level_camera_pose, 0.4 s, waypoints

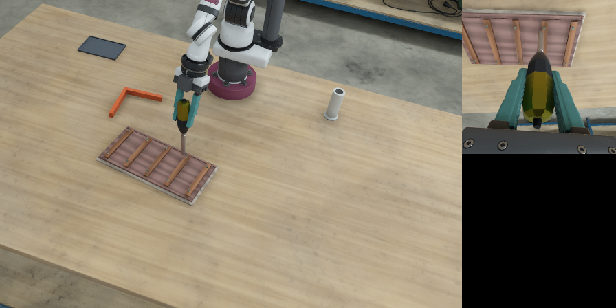R -53 838 852, -16 95 -26, 86 0 -51, 33. Camera 1781, 7 75 66, 100 -9 0
R487709463484595474586500449033

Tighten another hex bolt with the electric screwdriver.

R488709463484595474586500449023
